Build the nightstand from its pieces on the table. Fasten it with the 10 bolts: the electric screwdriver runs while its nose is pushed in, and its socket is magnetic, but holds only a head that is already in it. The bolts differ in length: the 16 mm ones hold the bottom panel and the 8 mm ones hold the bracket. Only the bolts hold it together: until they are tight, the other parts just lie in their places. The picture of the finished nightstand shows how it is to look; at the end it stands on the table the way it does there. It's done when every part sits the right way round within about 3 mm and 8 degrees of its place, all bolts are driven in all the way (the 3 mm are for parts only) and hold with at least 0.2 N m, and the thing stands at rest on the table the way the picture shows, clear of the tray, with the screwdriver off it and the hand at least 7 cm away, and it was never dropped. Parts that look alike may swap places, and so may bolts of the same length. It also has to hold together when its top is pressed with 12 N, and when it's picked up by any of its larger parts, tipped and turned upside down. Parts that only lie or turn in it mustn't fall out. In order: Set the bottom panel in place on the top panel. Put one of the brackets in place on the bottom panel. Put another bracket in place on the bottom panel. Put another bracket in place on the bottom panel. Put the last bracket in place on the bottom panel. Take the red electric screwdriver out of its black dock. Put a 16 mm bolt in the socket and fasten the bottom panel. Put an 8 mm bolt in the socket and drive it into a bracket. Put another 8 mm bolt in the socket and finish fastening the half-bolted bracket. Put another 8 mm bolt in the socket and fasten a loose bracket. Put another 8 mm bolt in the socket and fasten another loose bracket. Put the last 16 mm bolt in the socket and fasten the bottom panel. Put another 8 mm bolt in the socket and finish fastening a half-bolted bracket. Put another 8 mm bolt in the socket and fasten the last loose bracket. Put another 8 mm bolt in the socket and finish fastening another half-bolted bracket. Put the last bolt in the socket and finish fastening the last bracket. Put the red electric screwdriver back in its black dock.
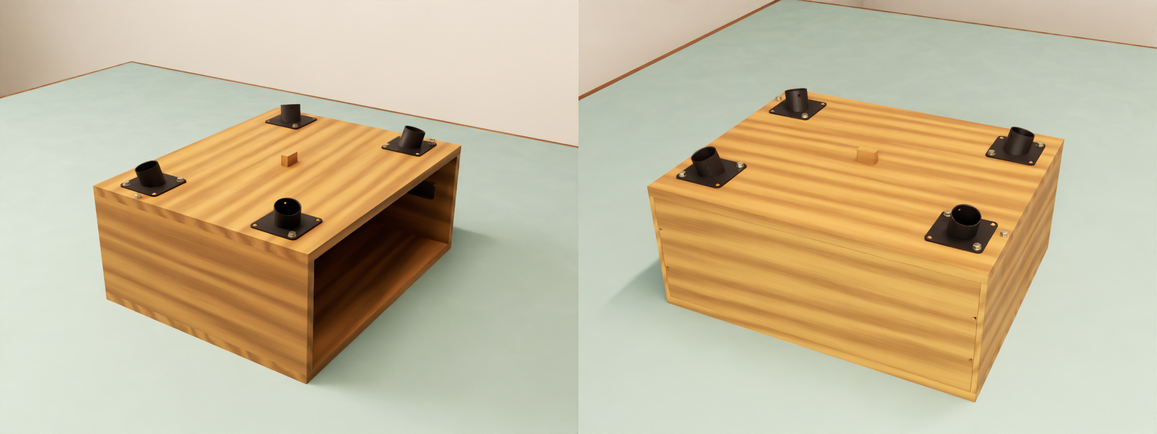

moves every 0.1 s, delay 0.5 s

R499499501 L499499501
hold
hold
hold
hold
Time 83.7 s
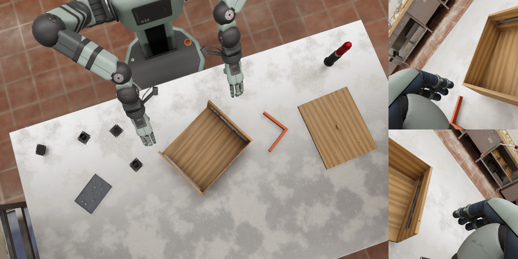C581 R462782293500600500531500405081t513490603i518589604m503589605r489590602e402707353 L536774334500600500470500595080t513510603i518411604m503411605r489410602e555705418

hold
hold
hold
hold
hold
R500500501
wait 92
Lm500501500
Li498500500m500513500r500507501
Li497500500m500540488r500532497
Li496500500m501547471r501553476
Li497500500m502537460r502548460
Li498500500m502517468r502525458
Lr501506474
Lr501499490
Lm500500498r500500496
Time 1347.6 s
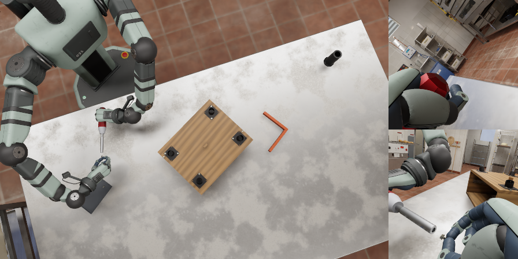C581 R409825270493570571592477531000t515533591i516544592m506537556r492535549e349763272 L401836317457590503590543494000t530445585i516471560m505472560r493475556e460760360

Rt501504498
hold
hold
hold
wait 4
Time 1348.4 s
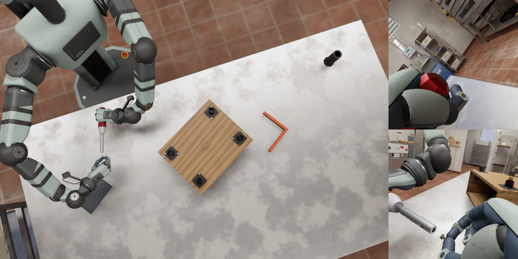C581 R409825270493570571592477531000t515534591i516544592m506537556r492535549e349763272 L401836317457590503590543494000t530445585i517471560m505472560r493475556e460760360

Li501491486
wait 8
Li502491486
hold
hold
hold
hold
Rt500503498
Lt499496498
hold
Rt500504498
hold
hold
Lm500491488
hold
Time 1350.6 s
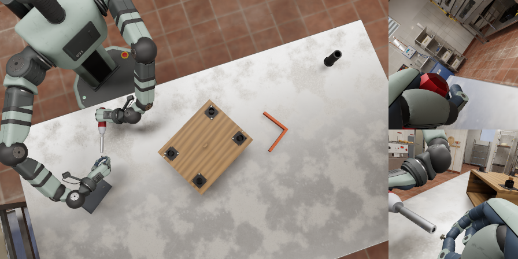C581 R409825270493570571592477531000t515533590i516544592m506537556r492535549e349763272 L401836317457590503590543494000t530445586i516471560m505472560r493475556e460760360

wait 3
Li502492486
hold
Lt498495497
hold
Lm500490489
hold
hold
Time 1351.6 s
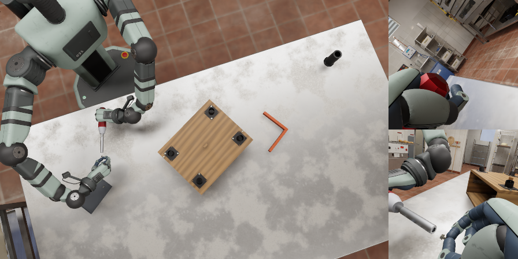C581 R409825270493570571592477531000t514534590i516544592m506537556r492535549e349763272 L401836317457590503590543494000t531445586i517471560m505472560r493475556e460760360

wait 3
R500499503
R500498504
R499498505499499501500
R499497507 Li501492485
R499497508500500501500
R499498507500500501500
R500500506
R501500505
R501501504
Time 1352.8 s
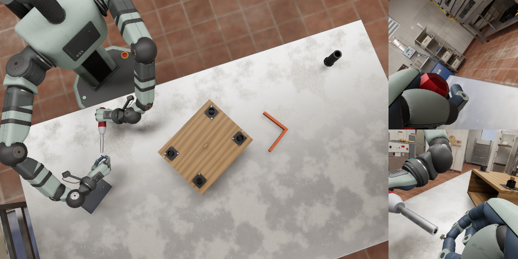C581 R408825271492571570592478532000t514534590i516544592m506537556r492535549e349762272 L401836317457590503590543494000t531445586i517471560m505472560r493475556e460760360

R501501504
R501500503499501500500
R500499503496503500500
R500498503494505499500t501504498
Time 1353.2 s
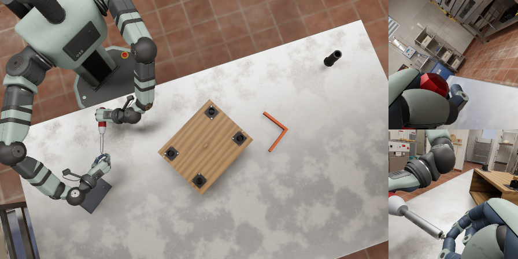C581 R408824273491571570592479532000t514534590i516544592m506537556r492535549e350759273 L401836317457590503590543494000t531445586i516471560m505472560r493475556e460760360

R500498503492507499500
R499498503490509499500 Lt497495497
R498497502489510500500
R498497502489510500500 Li502491486
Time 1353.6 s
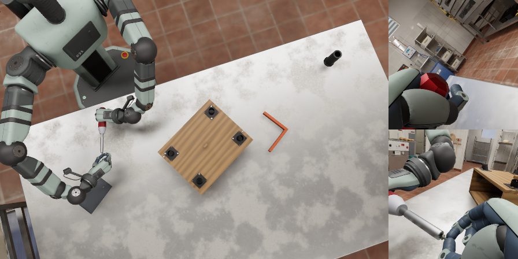C581 R409825274492571570593480531000t514534590i516544592m506537556r492535549e351759273 L401836317457590503590543494000t531445586i516471560m505472560r493475556e460760360

R498497503489510499500i500497499
R498498503489510499500
R498497502489509500500
R499497502490509503500
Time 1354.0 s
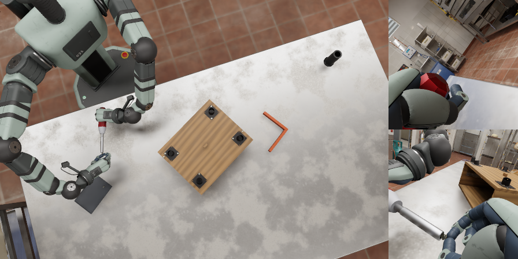C581 R409825274500580560596482523000t514534590i516544592m506537556r492535549e351749274 L401836317457590503590543494000t530445586i516471560m505472560r493475556e460760360

R500497502491507508500 Lt498496497
R500498503492505512500i501497498
R500499502494504511500
R499499502496504506500
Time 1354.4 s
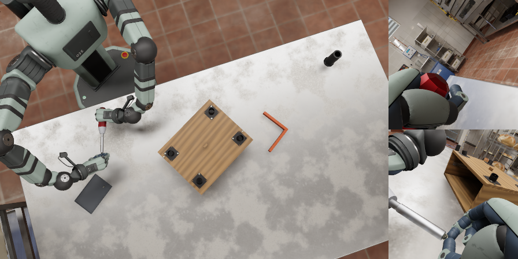C581 R409825274509588546598484511000t514534590i516544592m506537556r492535549e352736279 L401836317457590503590543494000t530445586i516471560m504472560r493475556e460760360

R498499502497503497500
R498498502498502488500
R498499502498501482500 L500498501500500500500
R497499502498501481500
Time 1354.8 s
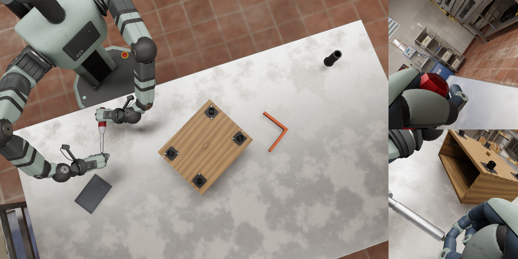C581 R408824273502594534600497503000t514535590i516543591m506537556r492535549e357726285 L401836317457590503590543494000t530445585i516471560m504472560r493475556e460760360

R498499502498502483500
R499499502498502486500
R499499503497502495500 Lt499496498
R499499503497503504500
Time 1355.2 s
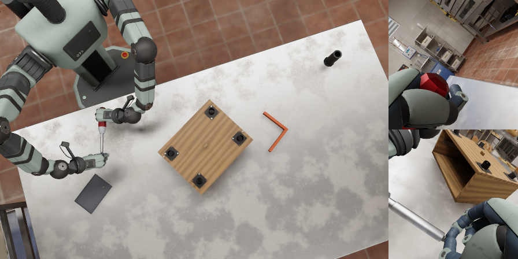C581 R408824273511595530599489499000t514535590i517543591m506537556r492535549e355725286 L401836317457590503590543494000t530445585i516471560m504472560r493475556e460760360

R501498504497504509500
R501498502497504509500
R500499499498502506500
R499499495
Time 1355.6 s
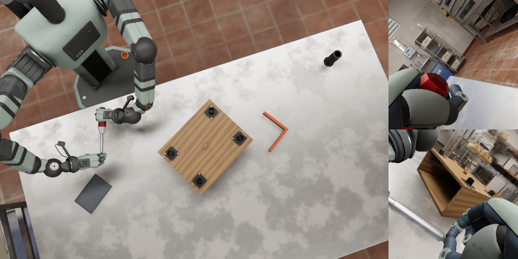C581 R408824273533591527594467497000t514535590i517543591m506537556r492535549e345732282 L401836317457590503590543494000t530445585i516471560m504472560r493475556e460760360

R499499494 L499499501
R500498495
Rt501502499 Li501491486
hold
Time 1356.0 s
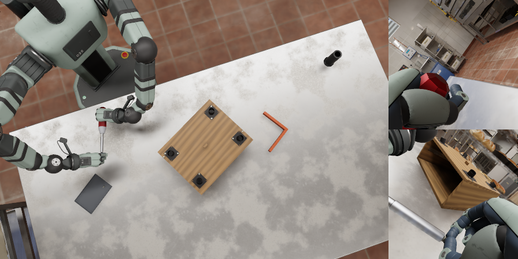C581 R408824273524595521597477494000t514535590i517543591m506537556r492535549e348727284 L402836317457590503590543494000t531445585i517471560m504472560r493475556e460760360

hold
hold
hold
hold
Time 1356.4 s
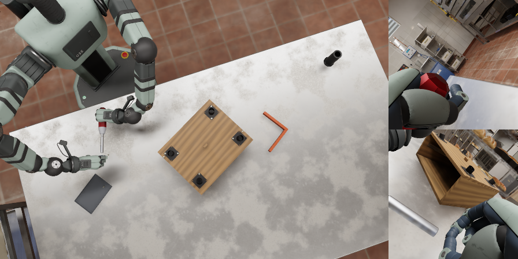C581 R408824270523595521597478493000t514535590i517543591m506537556r492535549e349726285 L401836317457590503590543494000t531445585i517471560m504472560r493475556e460760360

hold
hold
hold
hold
Li502491486
hold
hold
hold
Lm501490489
hold
hold
hold
hold
Lt498495498
hold
Lm500490489
hold
hold
hold
hold
hold
hold
hold
Lt497495496m499490489
hold
hold
hold
hold
hold
Lt498496498m501490489
hold
hold
hold
hold
hold
hold
hold
hold
hold
hold
Lt499497498
hold
hold
hold
hold
Lt498496498
hold
Lm500491489
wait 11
Lt498495498
hold
hold
Lt498495497
hold
hold
R500501501501500501500i500498499 L502497502500498500500i501491487
R500505500502499502500t501499500i500501500m500500503r500499503 L507494502501495501500
R501510499504497504500t500497500i499504500m500500505r500499505 L516489503502490502500
R502517498507495506500t500496501i499505500m500500505 L526483504504483503500
R502523496509494508500m500500504r500499504 L535478506506477504500m499491489
R502528495511493510500 L540474507508473505500
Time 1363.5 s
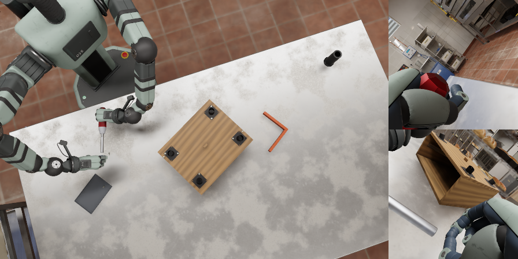C581 R408824271523595521597478494000t514535590i517543591m506537556r492535549e349726285 L401836317457590503590543494000t531445586i516471560m505472560r493475556e460760360

R502527495511492510500r500500501 L541471508508471506500
R501525496510493509500 L542470508508470506500
R501520498507495507500 L542471508508471507500i502491486
R500513499505496505500 L543472509507472509500m501491489
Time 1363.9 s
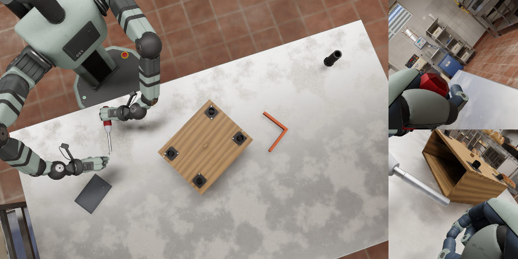C581 R408827270518595526598482496000t515534590i516545591m506536559r492534553e352730282 L406833317455589501589545505000t530445586i516471560m505472560r493475556e466756365

R500506500503498503500 L543472509505472511500
R500502501 L543472509504473512500
L543472508503474513500
R500499501 L543472508503473514500
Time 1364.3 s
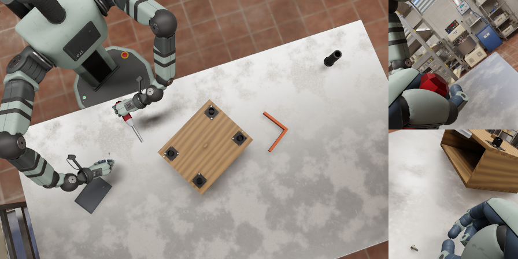C581 R409840268500590544600498506000t514531591i515548591m506536562r492534555e359744276 L425821319448585491571549550000t530445586i516471560m504472560r492475556e479744380

L542473508502474514500
L542473508501475515500
L542472509499476516500
L542472509497477517500
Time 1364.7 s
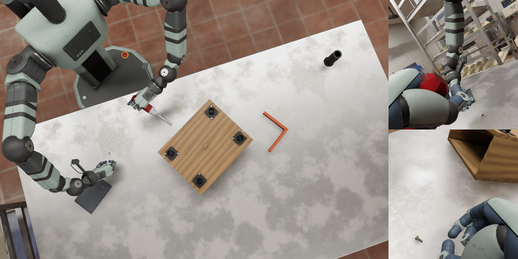C581 R409844267493587549600502509000t514531591i515548591m506536562r492534555e361749275 L444809322442578476536551578000t530445586i516471560m505472560r493475556e488738399

L541472509496477517500
L541473509496477518500
L540473509495478518500e500505528
L540474508494479518500
